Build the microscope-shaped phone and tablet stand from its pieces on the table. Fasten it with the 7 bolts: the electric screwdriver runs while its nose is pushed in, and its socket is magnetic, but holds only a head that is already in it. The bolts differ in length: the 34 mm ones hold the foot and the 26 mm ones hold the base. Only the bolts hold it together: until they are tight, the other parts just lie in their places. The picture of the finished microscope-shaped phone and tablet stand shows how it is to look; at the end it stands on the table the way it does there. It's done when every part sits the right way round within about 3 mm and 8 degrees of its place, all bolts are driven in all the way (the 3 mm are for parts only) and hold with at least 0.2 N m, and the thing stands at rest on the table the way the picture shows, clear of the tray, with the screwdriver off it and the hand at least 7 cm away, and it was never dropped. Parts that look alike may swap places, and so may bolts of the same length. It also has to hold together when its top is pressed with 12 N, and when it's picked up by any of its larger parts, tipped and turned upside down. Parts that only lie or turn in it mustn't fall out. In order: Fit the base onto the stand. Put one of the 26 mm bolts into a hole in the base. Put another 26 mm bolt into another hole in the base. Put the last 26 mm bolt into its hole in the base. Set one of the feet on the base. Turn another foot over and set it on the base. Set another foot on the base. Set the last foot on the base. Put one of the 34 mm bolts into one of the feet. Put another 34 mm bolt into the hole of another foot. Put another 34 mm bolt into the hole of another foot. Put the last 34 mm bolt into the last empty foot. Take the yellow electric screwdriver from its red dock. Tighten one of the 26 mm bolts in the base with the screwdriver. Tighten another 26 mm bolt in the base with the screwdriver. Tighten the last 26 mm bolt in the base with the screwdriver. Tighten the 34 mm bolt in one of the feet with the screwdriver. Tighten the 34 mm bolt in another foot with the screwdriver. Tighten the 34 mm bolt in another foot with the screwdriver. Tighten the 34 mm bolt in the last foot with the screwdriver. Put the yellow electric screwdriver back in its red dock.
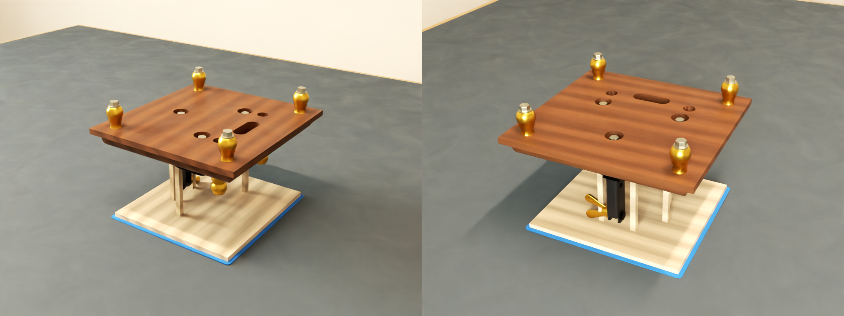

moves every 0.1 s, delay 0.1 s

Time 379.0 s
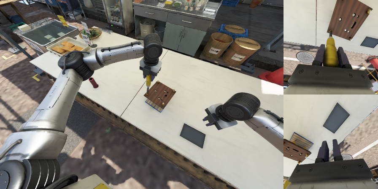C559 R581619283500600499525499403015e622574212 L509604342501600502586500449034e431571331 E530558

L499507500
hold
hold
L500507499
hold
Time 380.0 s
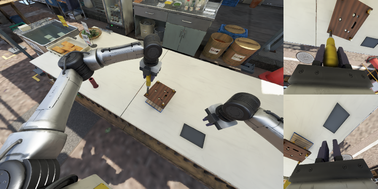C559 R581619283500600499525499403015e622574212 L509604342501600502586500449034e431572331 E530558

hold
hold
hold
L499508499
hold
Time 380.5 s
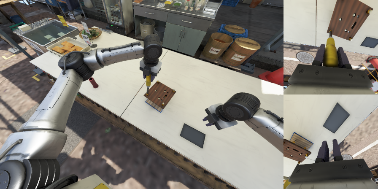C559 R581619283500600499525499403015e622574212 L509604342501600502586500449034e431572331 E530558

hold
hold
hold
L500508500
hold
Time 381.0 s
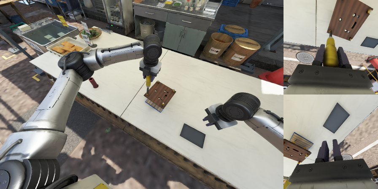C559 R581619283500600499525499403015e622574212 L509605342501600502586500449034e431572331 E530558

hold
hold
hold
L500508499
hold
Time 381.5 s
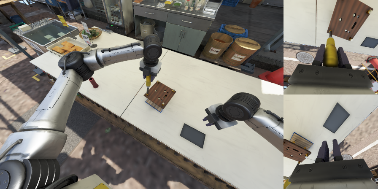C559 R581619283500600499525499403015e622574212 L509605342501600502586500449034e431572331 E530558

hold
hold
hold
hold
hold
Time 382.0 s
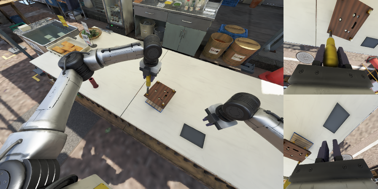C559 R581619283500600499525499403015e622574212 L509605342501600502586500449034e431572331 E530558

hold
Le520572492
hold
hold
L498509500
L499507500
